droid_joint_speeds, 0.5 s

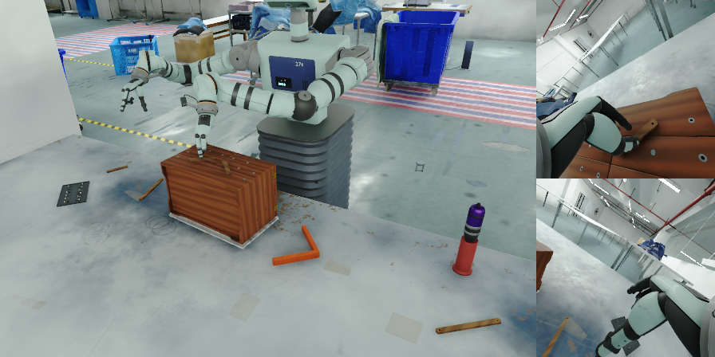R joints 8 69 21 113 89 -72 45, 498 -428 273, 31 23 -92, 95 -8 30, 61, tips 13 -11 103, 13 89 104, 5 37 63. L joints 86 8 -50 67 75 -132 141, 590 -56 222, 6 -8 -99, -84 -54 0, 6, tips 13 -26 104, 13 -52 105, 5 -36 62. Torso joints 229. Base. Camera 1434 701 750, -74 -46 -49, -51 86 -4

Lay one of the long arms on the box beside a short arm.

[0.07, -0.01, -0.21, 0.09, -0.33, -0.05, 0.46, 0.56, 0.001, 0.036, 0.002, -0.001, -0.038, 0.002, 0.000, 0.000, 0.000, -0.14, 0.26, 0.06, 0.38, 0.05, -0.08, -0.04, 0.94, 0.000, 0.000, 0.000, 0.000, 0.000, 0.000, 0.000, 0.000, 0.000, 0.000, 0.000, 0.000, 0.000]
